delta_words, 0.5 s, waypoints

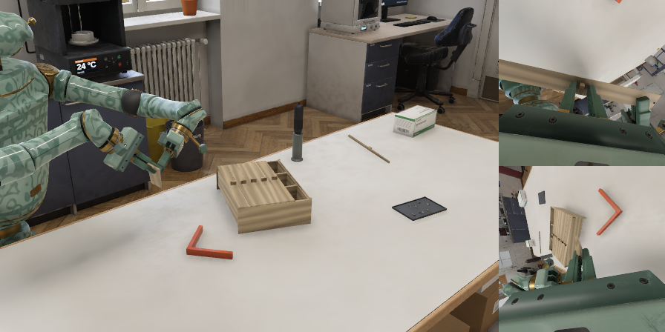R -267 592 1305, 69 68 26, -46 68 -57, 4. L -274 654 1412, -46 68 -57, 15 -57 -81, 22. Base. Camera 834, 0 41 91, 100 0 0

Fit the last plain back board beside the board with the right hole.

R right 0 close 4 L right 0 tipaway 0 close 22 B500500500
